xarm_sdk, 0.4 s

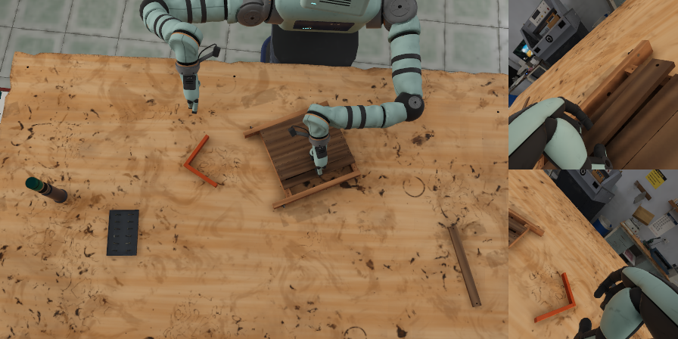R 486 -382 241, -1 0 -100, 100 0 -1, 20, tips 13 17 91, 14 62 91, 6 37 62. L 605 -5 33, 1 -5 -100, -93 -37 1, 12, tips 14 -22 90, 15 -56 91, 5 -38 53. Base. Camera 1000 -195 1466, -25 -1 -97, -5 100 1
right.set_servo_cartesian([486.3, -382.1, 241.3, -179.6, -0.2, 90.2])
right.set_gripper_position(212)
right.move_thumb(13.4, 16.9, 90.7)
right.move_index(13.8, 62.5, 91.3)
right.move_middle(5.5, 36.6, 62.0)
left.set_servo_cartesian([604.8, -5.0, 33.0, 179.3, -3.0, -68.0])
left.set_gripper_position(130)
left.move_thumb(14.5, -22.0, 90.4)
left.move_index(15.0, -55.8, 91.2)
left.move_middle(5.4, -38.1, 52.7)
base.move(0.0, 0.0, 0.0)

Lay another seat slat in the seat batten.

right.set_servo_cartesian([486.5, -382.2, 241.3, -179.6, -0.1, 90.2])
right.set_gripper_position(213)
right.move_thumb(13.4, 16.8, 90.7)
right.move_middle(5.5, 36.7, 61.5)
left.set_servo_cartesian([605.0, -4.7, 32.2, 179.6, -2.7, -68.1])
left.set_gripper_position(162)
left.move_thumb(14.1, -20.4, 90.5)
left.move_index(15.0, -57.2, 91.3)
left.move_middle(5.4, -38.2, 52.6)
